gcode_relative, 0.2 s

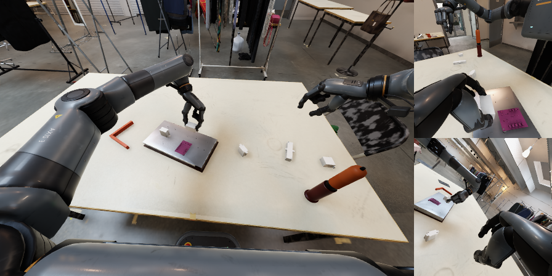R 521 -331 241, 22 26 -94, 60 72 34, 15, tips 16 24 124, 26 69 125, 6 44 75, -13 40 66. L 554 82 113, -49 18 -86, 25 97 6, 21, tips 16 -20 123, 26 -71 125, 6 -45 63, -14 -43 56. Base. Camera 127 3 541, 64 2 -77, 4 -100 0

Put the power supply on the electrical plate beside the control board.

T1 G91 G1 X0.0 Y0.0 Z0.0 A0.0 B0.0 C0.0 S15.8
T2 G91 G1 X6.4 Y6.7 Z-25.0 A1.4 B2.1 C0.3 S7.0
